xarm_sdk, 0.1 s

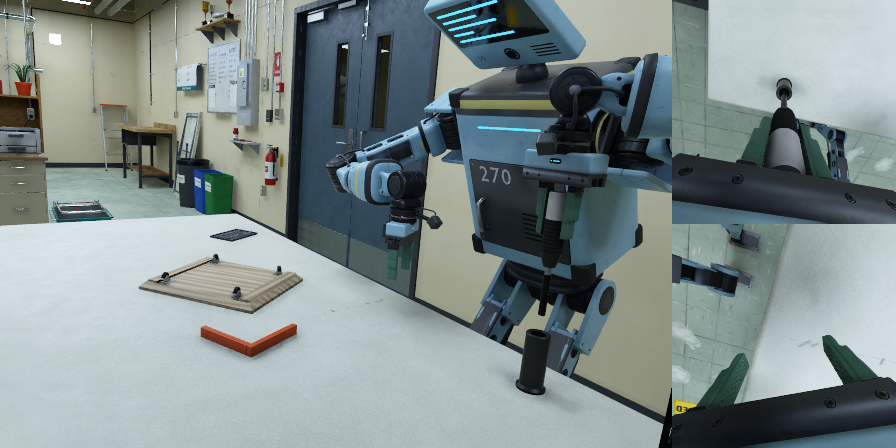R 323 -130 77, 0 0 -100, 86 51 0, 90. L 387 298 276, -1 0 -100, 0 -100 0, 31. Base. Camera 1096 736 419, -54 -81 -20, -84 54 6
right.set_servo_cartesian([322.8, -129.8, 77.5, 179.9, -0.1, 120.8])
right.set_gripper_position(698)
left.set_servo_cartesian([387.4, 297.7, 276.4, -179.8, 0.4, 0.1])
left.set_gripper_position(242)
base.move(0.0, 0.0, 0.0)

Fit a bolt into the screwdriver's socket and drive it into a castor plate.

right.set_servo_cartesian([322.7, -129.7, 77.6, 179.8, -0.1, 120.8])
left.set_servo_cartesian([387.3, 297.6, 277.2, -179.9, 0.3, 0.1])
left.set_gripper_position(3)
base.move(0.5, -3.2, 0.0)
